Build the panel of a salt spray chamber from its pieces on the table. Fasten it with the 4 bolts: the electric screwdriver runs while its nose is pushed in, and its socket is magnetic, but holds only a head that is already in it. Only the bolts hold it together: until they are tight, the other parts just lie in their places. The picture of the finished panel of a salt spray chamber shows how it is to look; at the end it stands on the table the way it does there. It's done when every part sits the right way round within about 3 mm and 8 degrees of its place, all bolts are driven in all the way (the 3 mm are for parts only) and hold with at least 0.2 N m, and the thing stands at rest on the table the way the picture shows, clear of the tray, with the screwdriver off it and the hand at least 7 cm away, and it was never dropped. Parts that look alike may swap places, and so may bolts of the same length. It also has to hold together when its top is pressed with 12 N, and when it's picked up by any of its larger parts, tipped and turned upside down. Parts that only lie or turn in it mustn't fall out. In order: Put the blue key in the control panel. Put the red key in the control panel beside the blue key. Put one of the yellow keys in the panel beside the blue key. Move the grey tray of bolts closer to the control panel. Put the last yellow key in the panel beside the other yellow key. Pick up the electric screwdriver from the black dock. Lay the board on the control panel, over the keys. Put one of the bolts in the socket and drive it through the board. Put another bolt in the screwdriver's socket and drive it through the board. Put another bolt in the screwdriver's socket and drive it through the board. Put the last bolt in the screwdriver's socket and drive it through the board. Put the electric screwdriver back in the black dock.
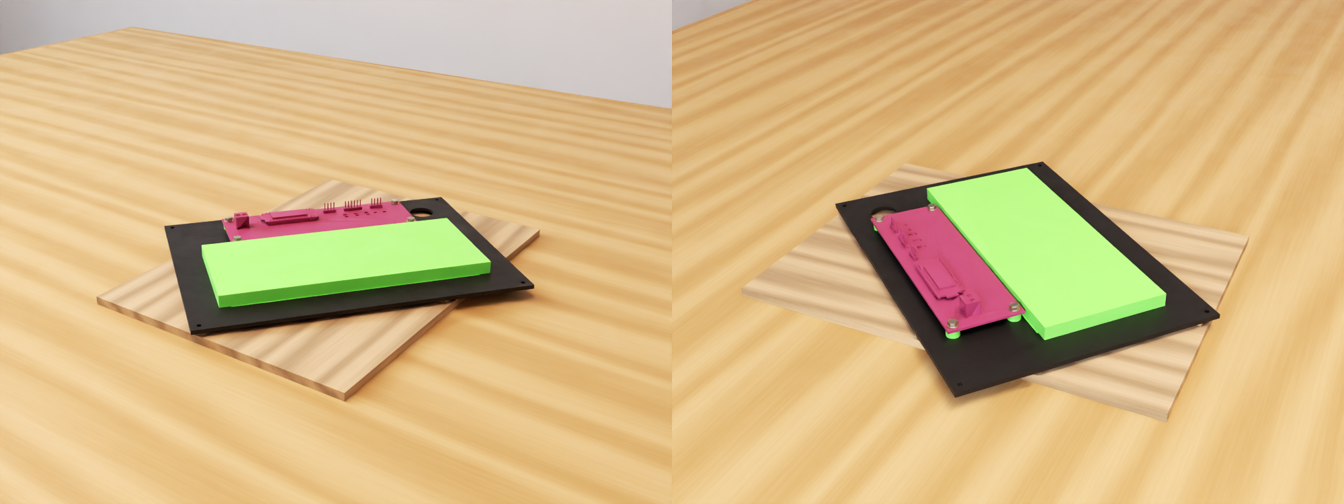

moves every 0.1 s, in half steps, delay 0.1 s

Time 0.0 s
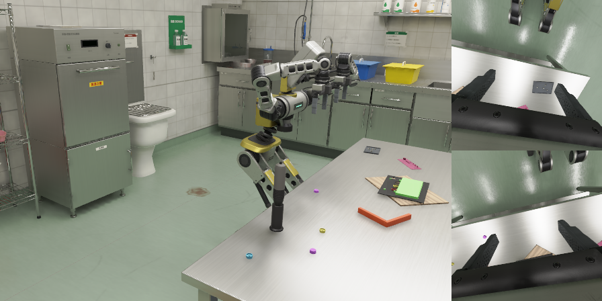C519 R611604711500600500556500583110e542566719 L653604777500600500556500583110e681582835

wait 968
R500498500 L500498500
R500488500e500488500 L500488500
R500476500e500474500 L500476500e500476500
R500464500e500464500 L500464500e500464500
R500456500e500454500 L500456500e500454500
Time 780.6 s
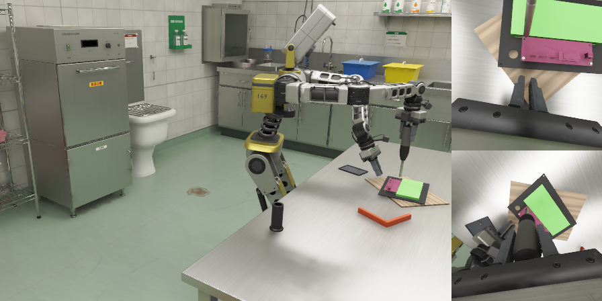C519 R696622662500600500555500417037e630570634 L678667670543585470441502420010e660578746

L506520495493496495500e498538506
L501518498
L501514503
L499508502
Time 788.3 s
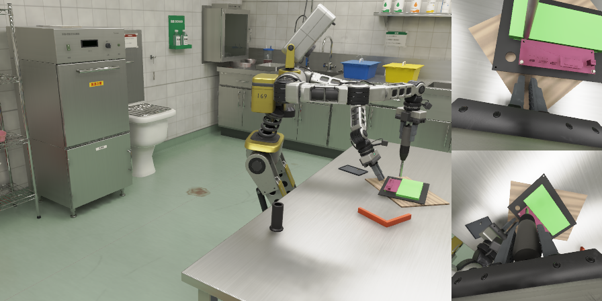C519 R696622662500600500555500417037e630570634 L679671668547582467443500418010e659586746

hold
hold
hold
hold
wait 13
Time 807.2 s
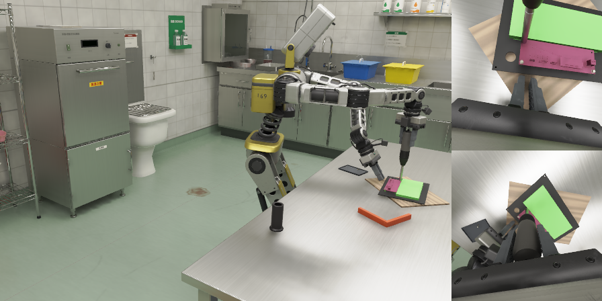C519 R697628662500600500555500417037e630573635 L679671668547582467443500418010e659586746

hold
R500510500
hold
hold
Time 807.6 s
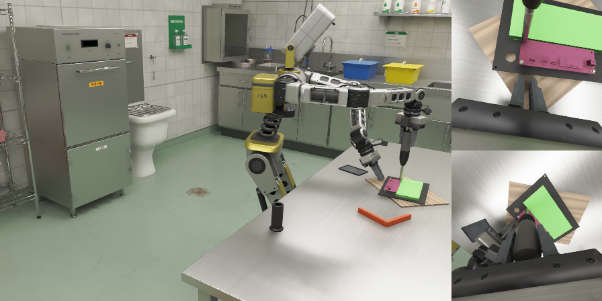C519 R697628662500600500555500417037e630573635 L679671668547582467443500418010e659586746

hold
hold
hold
hold
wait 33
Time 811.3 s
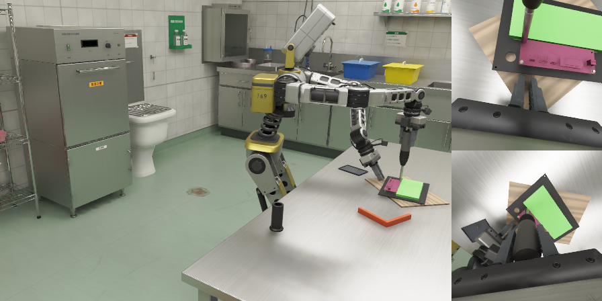C519 R697628662500600500555500417037e630573635 L679671668547582467443500418010e659586746

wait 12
R500506500 L500506500
R500502500 L500508500
R501498498 L500510500
R501494498
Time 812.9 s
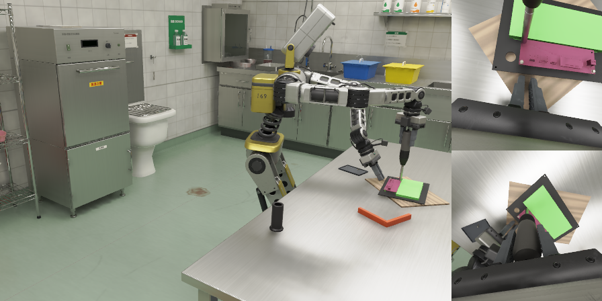C519 R697628662500600500555500417037e630573635 L679671668547582467443500418010e659586746

R501490498
R501486498
R500480500
R500478500
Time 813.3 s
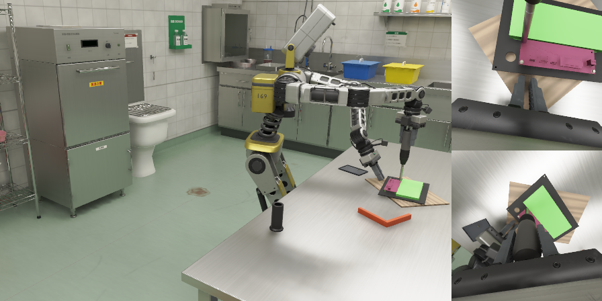C519 R697626662500600500555500417037e630572635 L679671668547582467443500418010e659586746

R500476500 L500506500
R500470500 L500498500
R500474500 L495486507502498504500
L490472515503496507500
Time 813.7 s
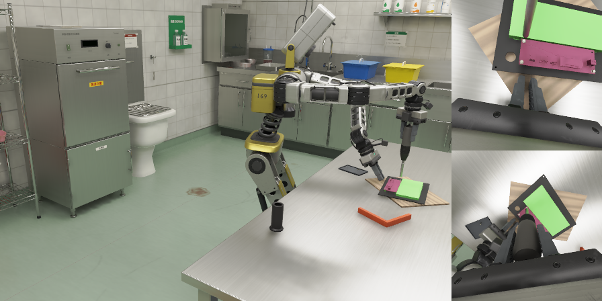C519 R697621662500600500555500417037e630570635 L679671668547582467443500418010e659586746

L474470538507494514500
L457478567513488523500
L445484584517484531500
L441484590518484534500
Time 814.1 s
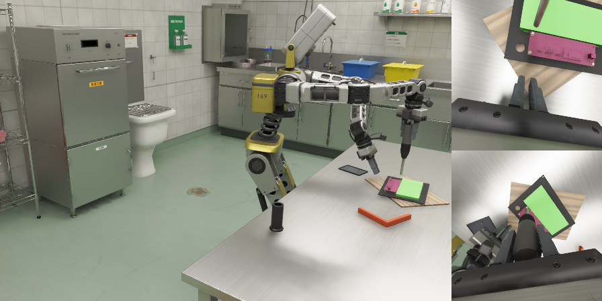C519 R697620662500600500555500417037e630569635 L674665676540588474448499415010e662580752

L440484592518484534500e516472555
L437484593520484535500
L440484585518486534500
L447486575516488530500
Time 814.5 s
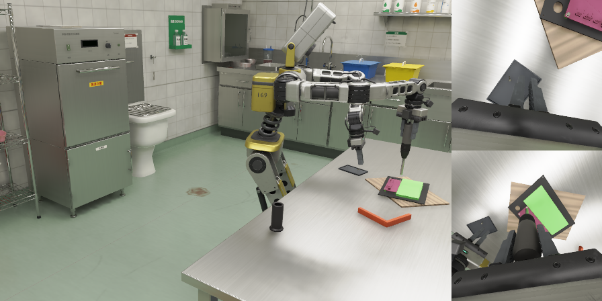C519 R697620662500600500555500417037e630568635 L661661696518598490459498409010e666574764

L461488558513490523500
L474492538509492516500
L486498520504496508500
hold
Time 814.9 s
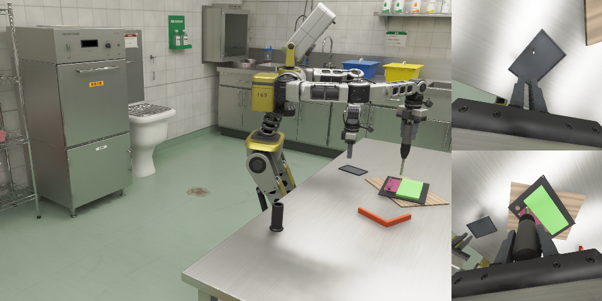C519 R697620662500600500555500417037e630569635 L652659709501600499466500406010e667573773

L497500501502500501500
hold
L500500500
hold
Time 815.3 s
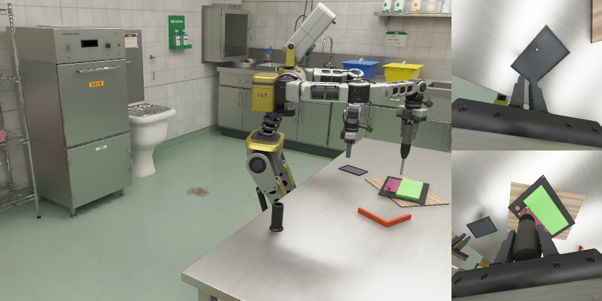C519 R697620662500600500555500417037e630569635 L651659709500600500466500406010e667573772

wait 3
R494494501 L505502496500496500500
R486488500 L511504491500488500500
R470480499 L522510481500476500500
R452472499 L535518473500464500500
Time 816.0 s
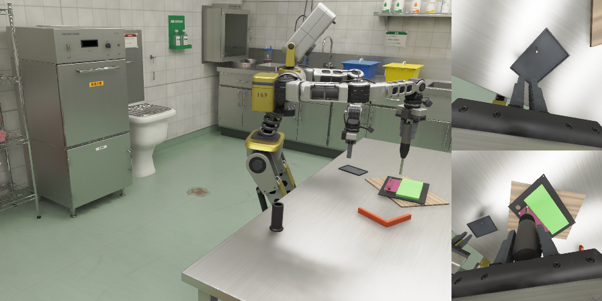C519 R696619662500600500555500417037e629568634 L652659708500600500470500405010e667574772

R437462500 L537526474500464500500
R427456501 L531530480500470500500
R421454499 L518526488498482499500
R420454496 L506518495
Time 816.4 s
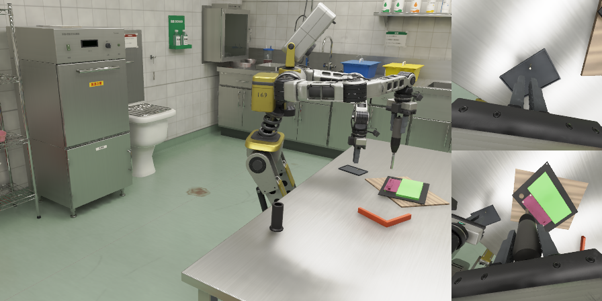C519 R683612662501600500555500417037e622565623 L660665703499600500494500400010e666579768

R427458497 L501510498500498500500
R436464498 L500504500
R452474499
R470482501
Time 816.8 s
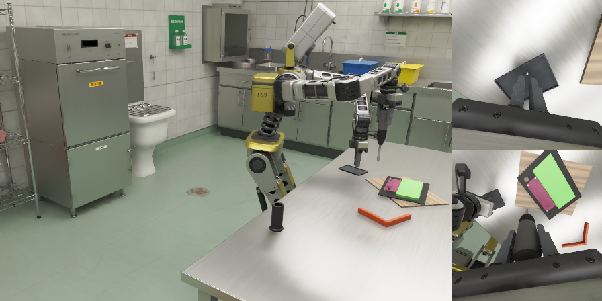C519 R667604661501600500555500417037e613562615 L661667702500600500498500400010e666581767

R486490503
R494494501
hold
R500496500
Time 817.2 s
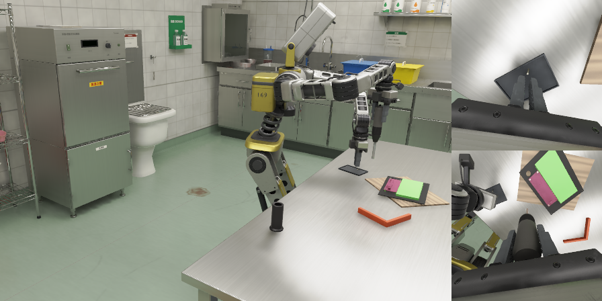C519 R663602661500600500555500417037e611561613 L661667702500600500498500400010e666581767

hold
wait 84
L500504500500502500500
L500510500500504500500
L500518500500506500500
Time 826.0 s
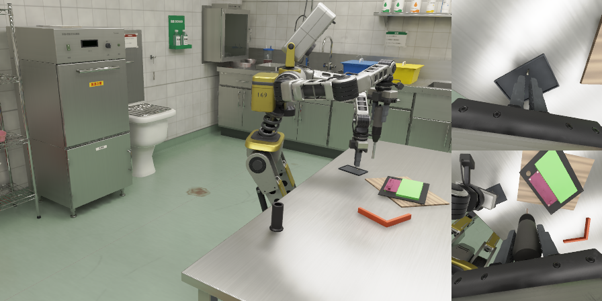C519 R663602661500600500555500417037e611561613 L661668702500600500497500400010e666581767

L500522500498506499500
L500522500
L500514500500502500500
L499508497
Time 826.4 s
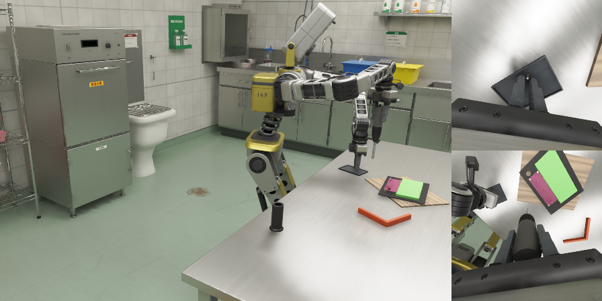C519 R663602661500600500555500417037e611561613 L661672702500600500493500400010e665584766

hold
hold
L500500500500500500497
hold
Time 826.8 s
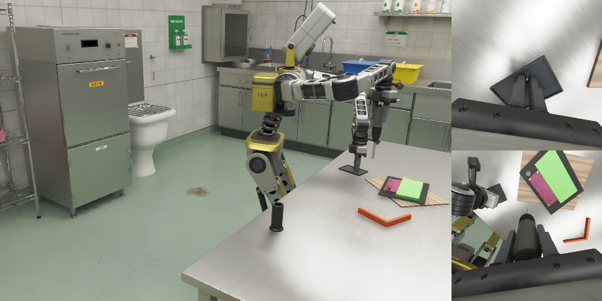C519 R663602661500600500555500417037e611561613 L661673702500600500493500400010e665584766

hold
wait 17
L500496500
L500490500
L486488493
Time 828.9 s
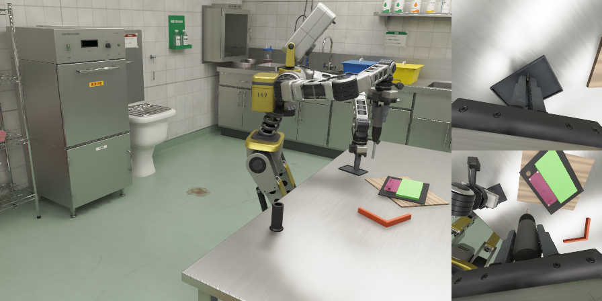C519 R663602661500600500555500417037e611561613 L661672702500600500493500400006e665584766

L472490484
L477498484
L490508493
L496512499
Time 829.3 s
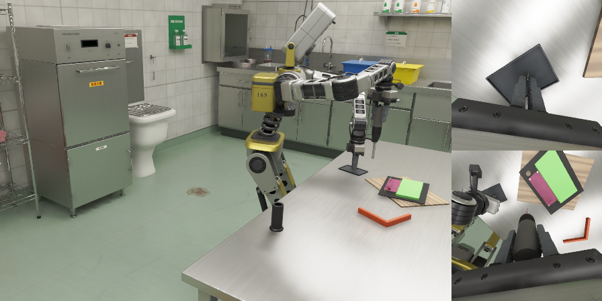C519 R663602661500600500555500417037e611561613 L657671699500600500493500400006e665584763

L499510502500500500506
hold
hold
hold
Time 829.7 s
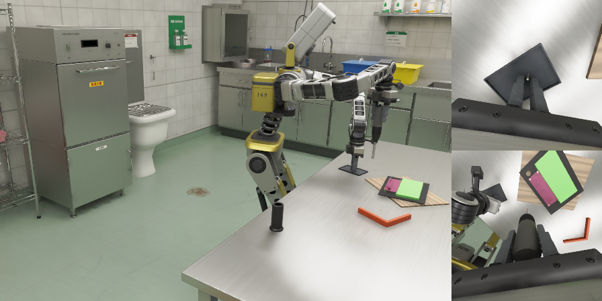C519 R663602661500600500555500417037e611561613 L656673700500600500493500400012e665585763

hold
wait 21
L500492500
L500484500500502500497
L506476502500516500507
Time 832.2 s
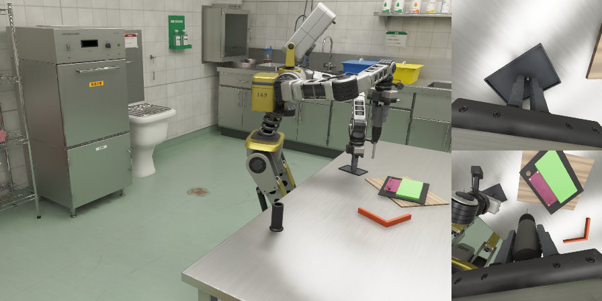C519 R663602661500600500555500417037e611561613 L657672700500600500493500400012e665584763

L513474506500534500500
L520480509500550500500
L524488511500562500500
L527490511500566500500e503484509
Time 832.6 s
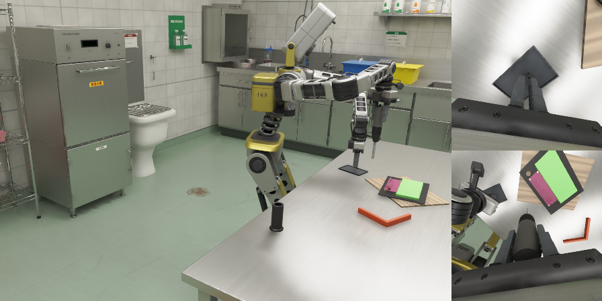C519 R663602661500600500555500417037e611561613 L659667701500600500470500405009e666581765

L527490511500568500500
L528490512500568500500
L525490512500568500500
L527490511500568500500
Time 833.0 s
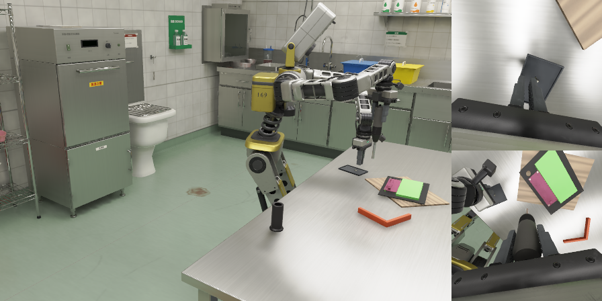C519 R663602661500600500555500417037e611561613 L665665703499600500428500431009e666578768

L527492511500568500500
L528490512500568500500
L529488515500568500500
L525490512500568500500
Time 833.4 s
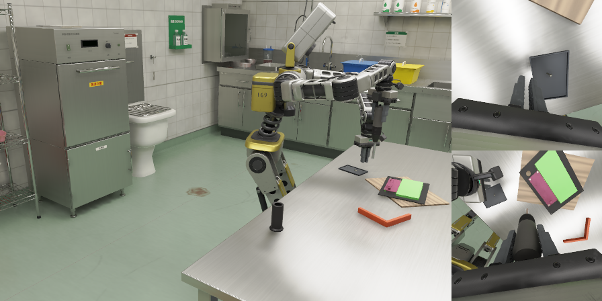C519 R663602661500600500555500417037e611561613 L671663706499600500403499475009e667577771

L519492508500568500500
L509494501500568500500
L499498497500568500500
L487500491500568500500e500494490
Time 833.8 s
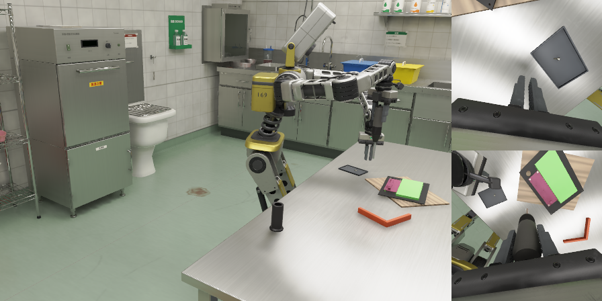C519 R663602661500600500555500417037e611561613 L675661707499600501403499526009e667577772

L477502487500568500500
L474504485500568500500
L474506485500568500500
L474506485500568500500
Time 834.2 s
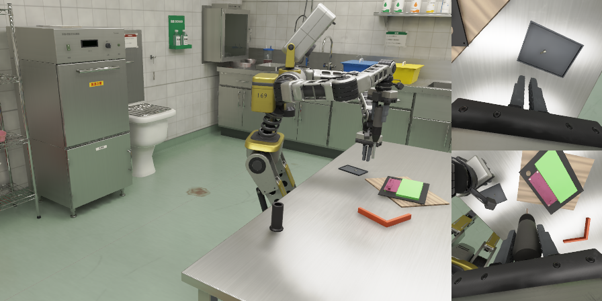C519 R663602661500600500555500417037e611562613 L671662705500600501428499570009e667576770

L474504485500568500500
L474502485500568500500
L471504485500566500500
L475510488500556500500
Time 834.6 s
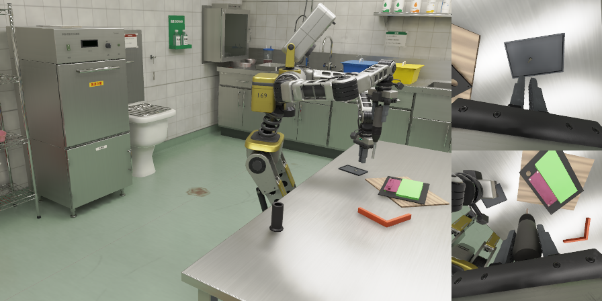C519 R663602661500600500555500417037e611562613 L666663701500600501472499596009e666577767

L481518489500546500500
L492520494500528500500
L498518499
L499510502
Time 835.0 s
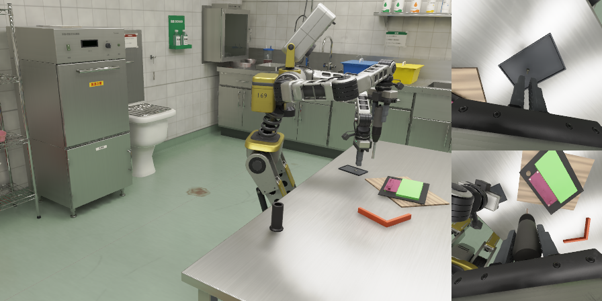C519 R663602661500600500555500417037e611562613 L662667699500600501507499600009e665580763

L499504502
L500500500
hold
hold
hold
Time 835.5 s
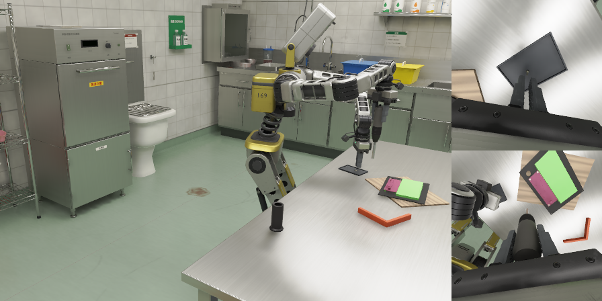C519 R663602661500600500555500417037e611562613 L662667699500600501506499600009e665580763

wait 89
L500504500499496502500
L500510500499490502500
L502516501500482500500
L502520501498478499500
